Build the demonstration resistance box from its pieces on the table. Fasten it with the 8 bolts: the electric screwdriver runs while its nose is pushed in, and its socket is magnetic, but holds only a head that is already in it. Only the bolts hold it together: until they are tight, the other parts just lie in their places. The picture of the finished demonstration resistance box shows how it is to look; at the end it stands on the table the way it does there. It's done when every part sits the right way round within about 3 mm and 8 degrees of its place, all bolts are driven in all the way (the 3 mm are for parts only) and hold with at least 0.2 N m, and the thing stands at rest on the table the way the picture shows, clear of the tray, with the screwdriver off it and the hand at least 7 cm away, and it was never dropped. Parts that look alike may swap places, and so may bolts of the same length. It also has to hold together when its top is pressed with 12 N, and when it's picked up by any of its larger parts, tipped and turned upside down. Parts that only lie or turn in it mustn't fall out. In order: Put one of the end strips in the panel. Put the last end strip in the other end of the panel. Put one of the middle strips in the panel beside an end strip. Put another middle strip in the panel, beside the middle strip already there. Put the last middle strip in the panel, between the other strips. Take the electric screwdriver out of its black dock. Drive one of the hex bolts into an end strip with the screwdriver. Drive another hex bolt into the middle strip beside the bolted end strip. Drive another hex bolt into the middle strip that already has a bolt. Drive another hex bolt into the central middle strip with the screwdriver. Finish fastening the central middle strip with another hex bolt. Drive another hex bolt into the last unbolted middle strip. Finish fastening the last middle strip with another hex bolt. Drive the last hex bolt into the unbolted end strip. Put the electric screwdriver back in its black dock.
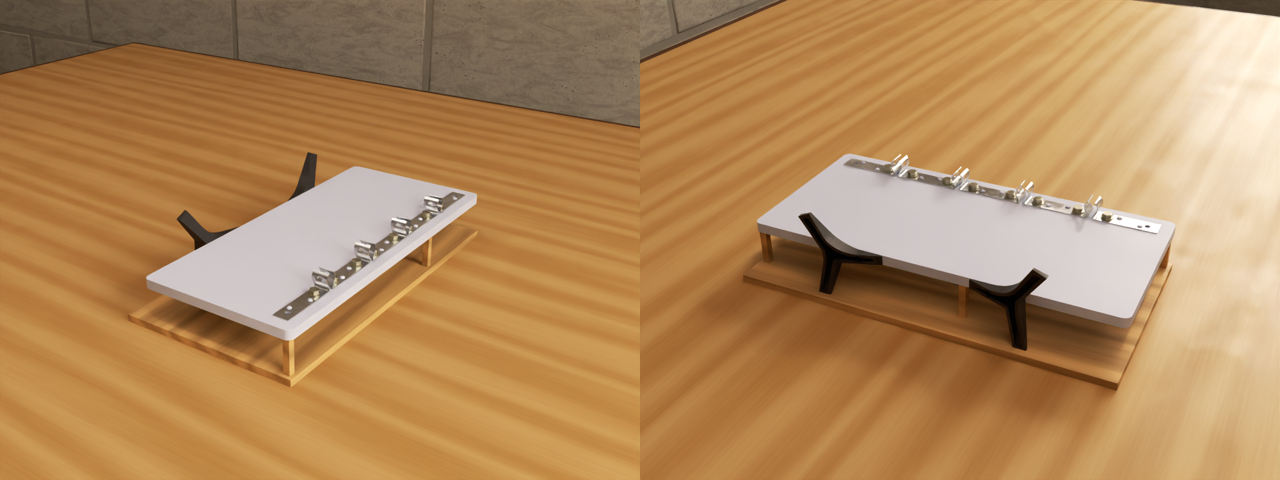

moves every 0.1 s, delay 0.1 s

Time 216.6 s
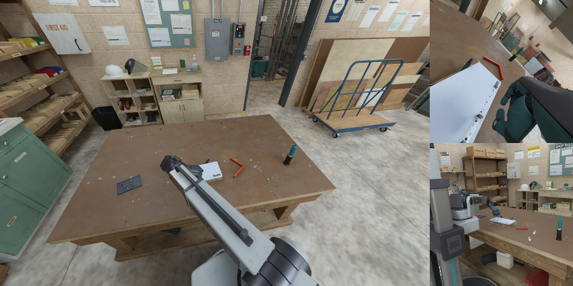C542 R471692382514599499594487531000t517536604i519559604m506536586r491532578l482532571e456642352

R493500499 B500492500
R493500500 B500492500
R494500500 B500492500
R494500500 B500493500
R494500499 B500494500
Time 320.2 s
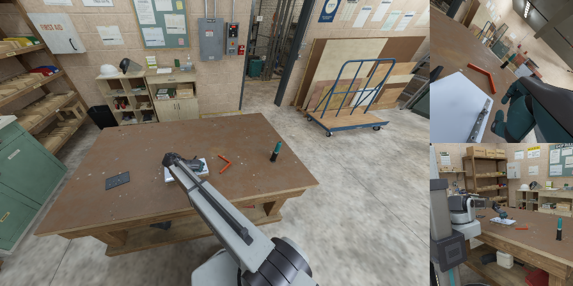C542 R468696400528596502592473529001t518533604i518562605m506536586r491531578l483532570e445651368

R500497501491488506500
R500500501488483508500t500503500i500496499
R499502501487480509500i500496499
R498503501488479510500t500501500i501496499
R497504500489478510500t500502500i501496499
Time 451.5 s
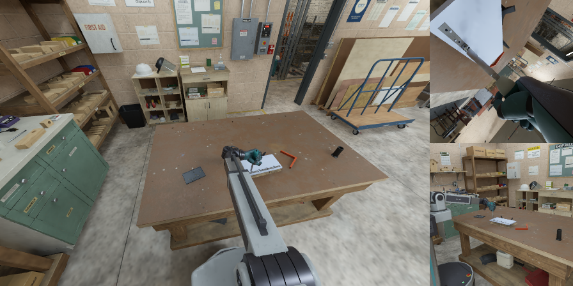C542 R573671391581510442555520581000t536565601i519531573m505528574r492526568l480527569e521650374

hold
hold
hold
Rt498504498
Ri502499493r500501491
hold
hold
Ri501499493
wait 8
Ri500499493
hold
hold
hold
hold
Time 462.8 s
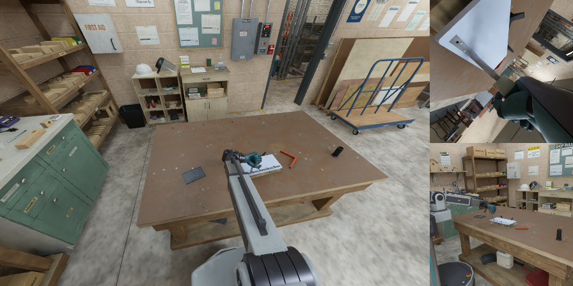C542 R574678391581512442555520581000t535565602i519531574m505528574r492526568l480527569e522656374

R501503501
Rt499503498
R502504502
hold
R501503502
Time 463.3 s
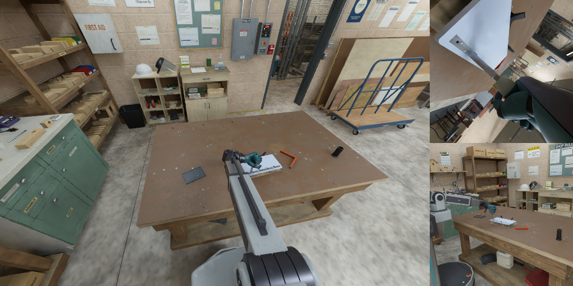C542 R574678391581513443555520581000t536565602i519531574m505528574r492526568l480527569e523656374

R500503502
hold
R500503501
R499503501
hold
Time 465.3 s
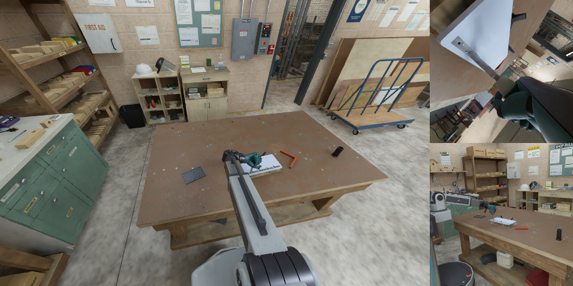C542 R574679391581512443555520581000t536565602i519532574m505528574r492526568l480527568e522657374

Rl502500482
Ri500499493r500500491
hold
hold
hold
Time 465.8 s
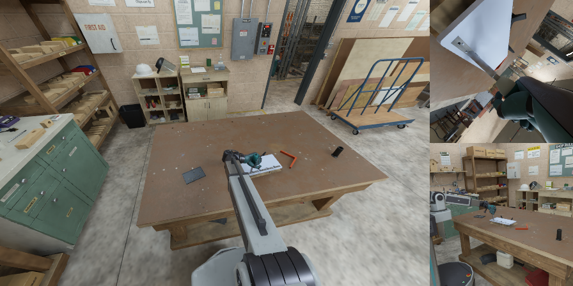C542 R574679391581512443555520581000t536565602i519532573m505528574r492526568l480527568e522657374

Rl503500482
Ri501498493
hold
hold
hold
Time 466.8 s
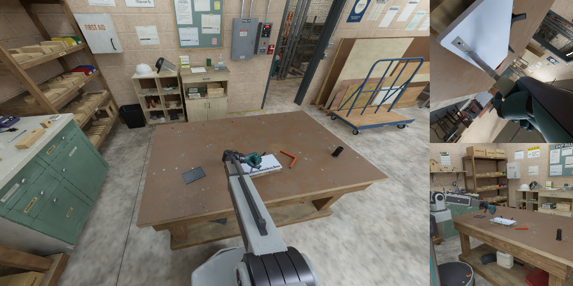C542 R574679391581512443555520581000t536565602i519531573m505528574r492526568l480527568e522657374

Rr500500492
hold
hold
R500495501
R499482502
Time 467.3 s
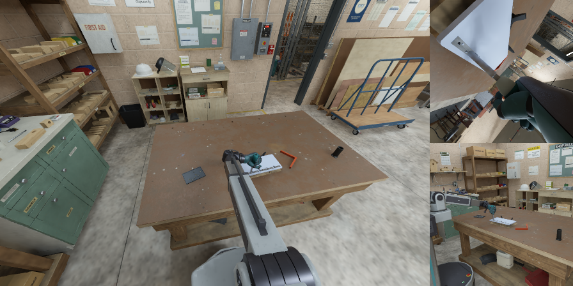C542 R574677391581512442555520581000t536565602i519531573m505528574r492526568l480527568e522656374

R499475502
R500478501
R501487500
hold
Rt498503499r500501492
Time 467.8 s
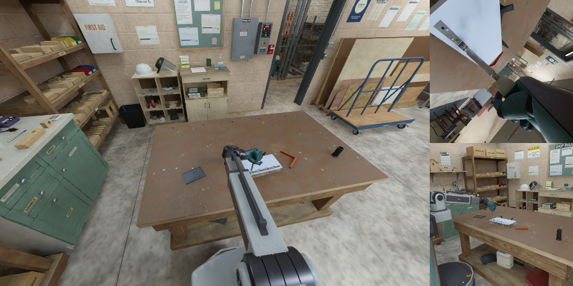C542 R574669391581511442555520581000t536565602i519531573m505528574r492526568l480527568e522649374

hold
hold
hold
hold
hold
Ri501499494
hold
Rt498504498
hold
hold
hold
hold
Rt498504497
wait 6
Rt499503499
hold
hold
Rt498503498
Ri501499493
Rr499500491
hold
hold
hold
Rr500500491
hold
hold
hold
hold
Rr501501491
hold
hold
Rt498502499
hold
hold
hold
Ri501498494r500500492
hold
hold
hold
Rr499501491
Rt498503499
hold
hold
hold
hold
Rt498504498
Rr500501492
Ri500499493
hold
hold
hold
hold
Rt499504497i501499493
hold
Rr501500491
Rl503500481
hold
hold
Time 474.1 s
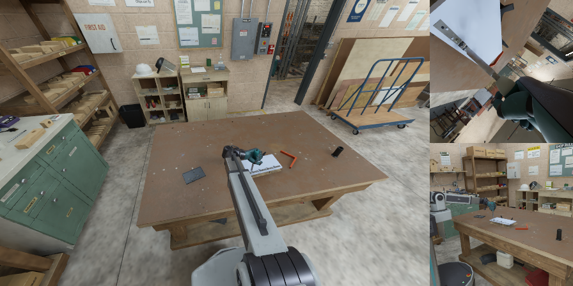C542 R574669391581510442555520581000t536565602i519531573m505528574r492526568l480527568e522649374

hold
Rt498503499
Rr500500492
Ri501499494
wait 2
Rr499501492l502500482
R498500501501500502500
R495502501503500504500
R490506502507501508500
R484510502511501513500
R477515502514502518500
R472518502516503521500
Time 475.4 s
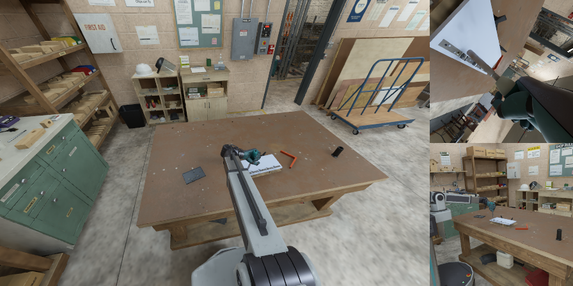C542 R568674392578529444553518583000t536565602i519532574m505528574r491526568l480527568e519645372

R468521502517505523500r500500491
R465524501516507524500
R462525501516508523500
R459524501515509523500
R458521500514511523500
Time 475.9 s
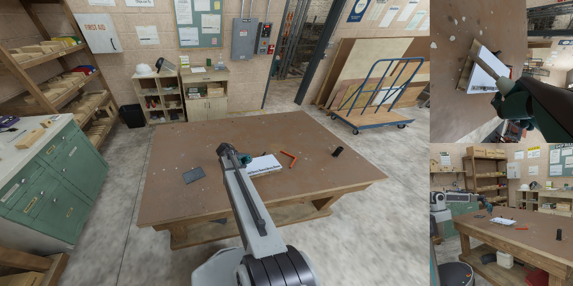C542 R548688392551571451556516582000t536565602i519532574m505528574r491526568l480527568e514641369

R457515500513513524500r501501492
R456509499512514524500
R455503499511515523500
R454500499509516523500
R454499499508516523500t498504498l503500482
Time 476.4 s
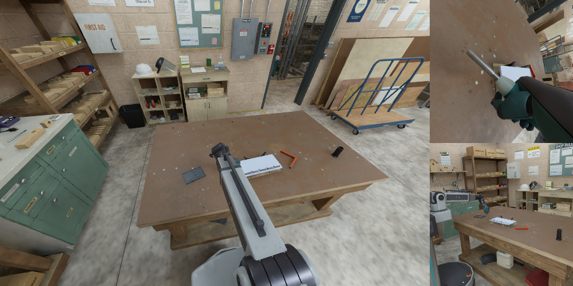C542 R523694392506592462567524570000t536565602i519532574m505528574r492526568l480527568e509636365

R455500498507517523500
R455500498506518523500
R456500498504519523500r500500491
R458500498503520522500
R459500498502520522500
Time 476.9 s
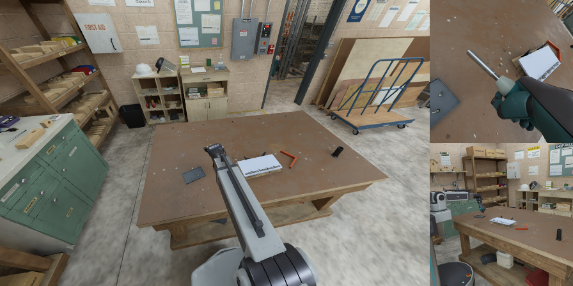C542 R496695391459589478573546550000t536565602i519532574m505528574r492526568l480527568e506635361

R460500497500520522500t498503498r499500492
R461501497499520521500
R463501498498520521500
R465502499496520521500
R467502499495520520500
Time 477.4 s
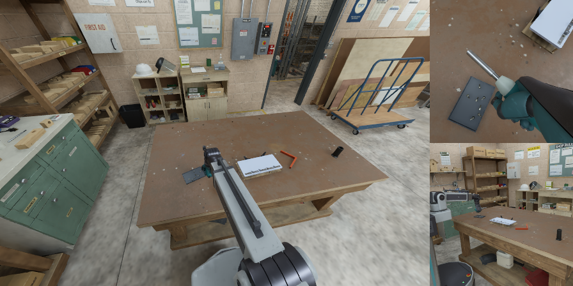C542 R474695390425566499564573523000t536566601i519532574m505528574r491526568l480527568e502639357

R468502499494520520500
R470502500493520520500
R473502500492520519500
R475502499490520519500r501501492
R476501499489519519500
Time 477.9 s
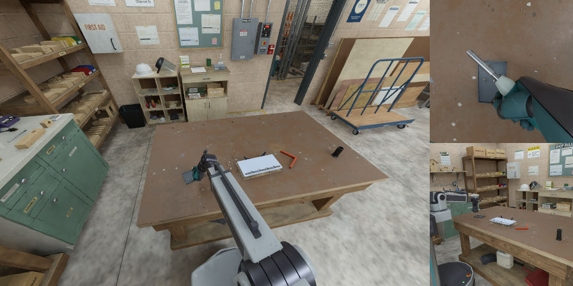C542 R456695390411537525536593492000t536566601i519532574m505528574r491526568l480527568e499646354

R478502499489518518500l502500482
R481503499489517517500
R485505498490515515500
R489507498492511511500
R494510498494507507500t498502499i500498494r500500492
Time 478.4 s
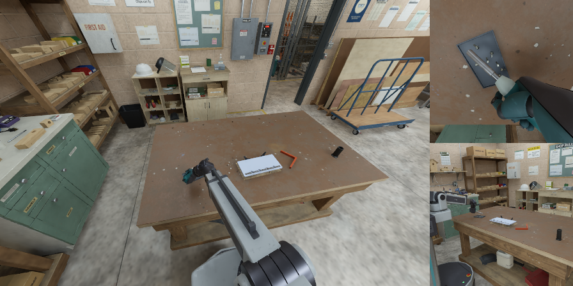C542 R445696390414517547501595468000t536566601i519532574m505528574r492526568l480527568e496654351

R498510499497504503500
R500508500l503500482
R500504501499500500500
hold
R501500500
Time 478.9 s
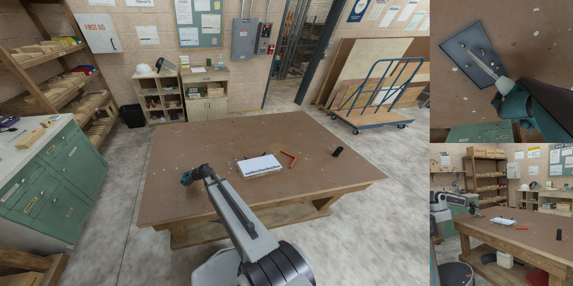C542 R444700390415515551494593464000t536565602i519531574m505528574r492526568l480527568e496657350

Rr499500492
R501500501500500499500
hold
Ri501499494
R501499500499500499500
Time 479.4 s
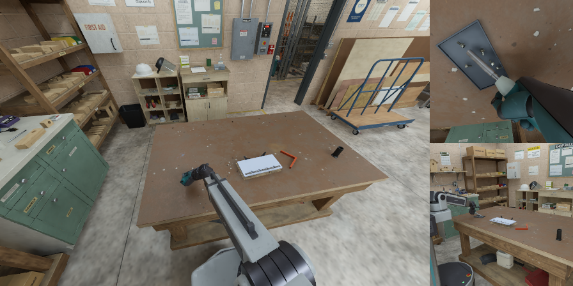C542 R444700390415515551495593464000t536565602i519531574m505528574r491526568l480527568e496657350

hold
Rr500501492
hold
Rl502500482
Rr501500492
hold
hold
hold
Rl503500482
hold
hold
hold
hold
Rr500501492
Ri502499494
hold
Rr499500492
Rt498503499
hold
Ri501499493
hold
hold
Rt498504498
hold
Ri500499494r500501492
hold
hold
hold
hold
Rr501500492
hold
hold
hold
hold
Ri501499494l502500483
Rr500500492
hold
Rt499503498
hold
hold
Rr499500492
hold
hold
hold
hold
Rt498503498i501498494
Rr500501492l503500482
hold
hold
hold
Rt498502499
Rr501501492
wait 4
Rr500500492
hold
hold
hold
R501500501500499500500r499500492
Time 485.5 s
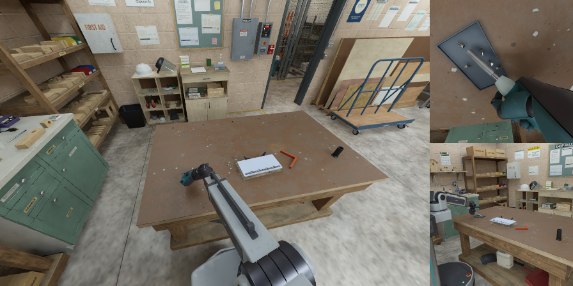C542 R444700390415516551495593463000t536565602i519531574m505528574r492526568l480527568e496657350

R503501502
R505503503500498499500i501499493l502500483
R506505504500497499500
R506505506499497500500
R506503507499498500500
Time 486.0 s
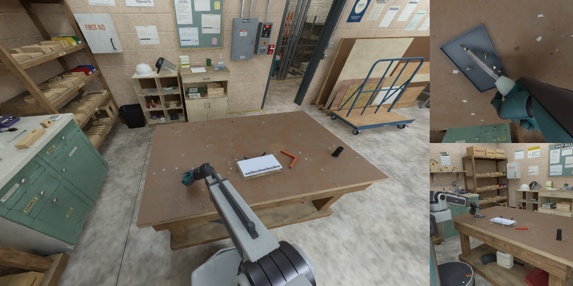C542 R446702391413515548496593463000t536565602i519531573m505528574r491526568l480527568e498659353

R505501506500498499500
R505500506r500501492l503500483
R507500504500497499500
R508501500500493499500
R509501496500490499500r501500492
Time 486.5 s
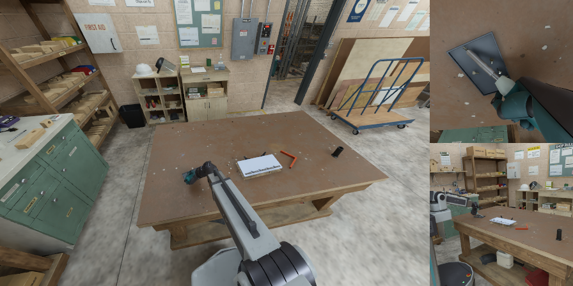C542 R449703393411516542500593464000t536565602i519531573m505528574r491526568l480527568e501659357

R509501494501489499500
R510501493501488499500
R511501494501487499500
R512502495502487499500i500499494
R511502495502488499500
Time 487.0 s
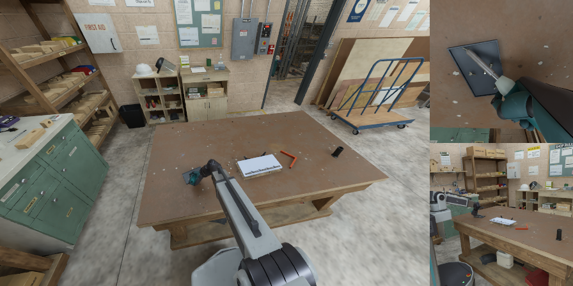C542 R455704388403516519509594468000t536565602i519531573m505528574r492526568l480527568e506660361

R510502494503488499500
R510503495503488499500r500500493
R509504496504489499500i501499494
R508505497505490500500
R506506498506492500500
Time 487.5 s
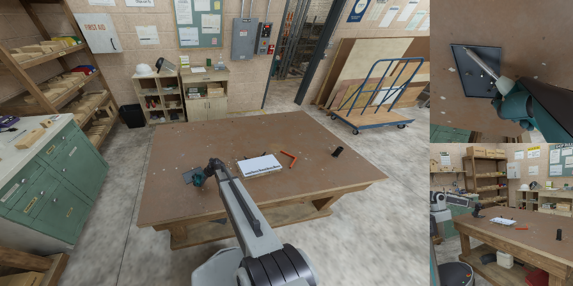C542 R459706385401515501514597478000t536565602i519531573m505528574r492526568l480527568e510662364

R504507500507495499500
R501506501506498499500r499501492
R499505502505500500500
R498503503503501500500
R497502504502502499500
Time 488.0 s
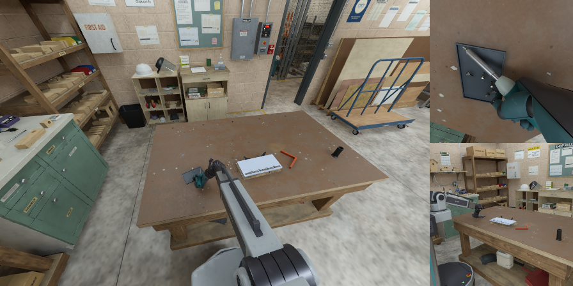C542 R459709385401515500515598487000t536565602i519531573m505528574r491526568l480527568e510664363

R497501504500502499500
R498500504500502500500
R499500504500501500500t498503499r500500492
R500500504
R501499503499498500500
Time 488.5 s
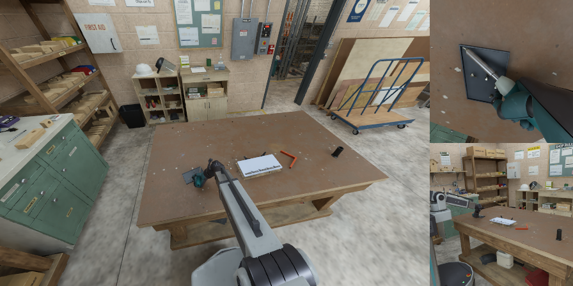C542 R457709387401515502515598488000t536565602i519531573m505528574r491526568l480527568e509665363

R501499502
R501500502
R501500502500499499500t499504498r501500493l502500483
hold
R500500502
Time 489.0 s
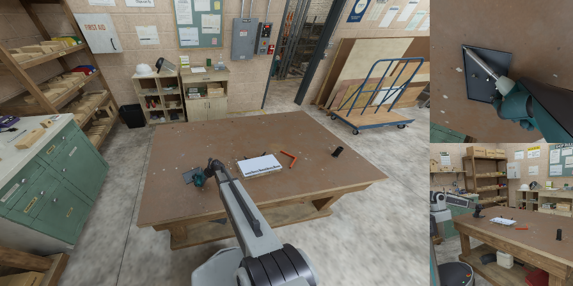C542 R458709388401515500515598488000t536565602i519531573m505528574r492526568l480527568e509665365

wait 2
Rr500500492
hold
Rl503500483
hold
Rt498504497
Ri502499494
hold
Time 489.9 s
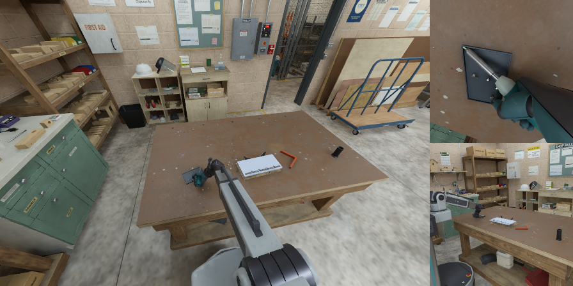C542 R458709388401515500515598488000t536566601i519531573m505528574r492526568l480527568e509665365

hold
Ri501499494
hold
hold
Rt498503499
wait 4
Ri500499494
Rr499500492
hold
Rt498503498
hold
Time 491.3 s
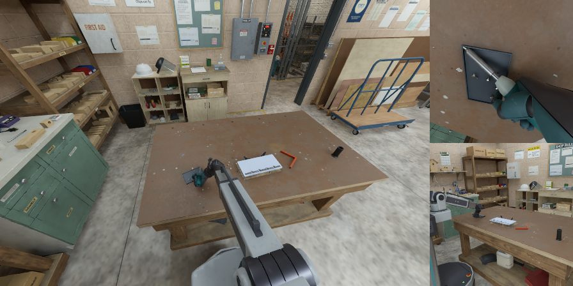C542 R458709388401515500515598488000t536566601i519532573m505528574r491526568l480527568e509665365

hold
hold
Rr500501492
hold
Rr501501492l502500483
hold
hold
hold
Rt498502499i501498494
Rl503500483
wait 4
Rr500500492
hold
hold
Ri501499495
hold
hold
Rt499503499
R500500501
R501500500
R501499498r499500493
R501499497499499500500t498504498
R501499497
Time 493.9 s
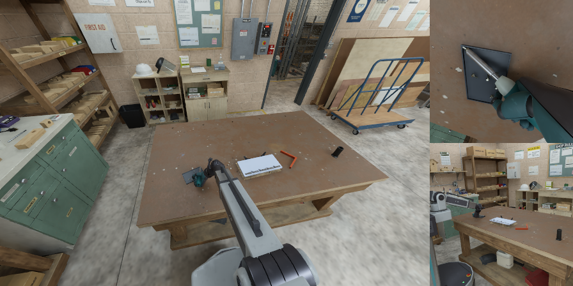C542 R458709387401515500515598488000t536565602i519531574m505528574r491526568l480527568e509664364

R502499498500498500500
R503499499
R505500501499497500500r500500492
R505500501499497500500i501499494
R504500502500498500500
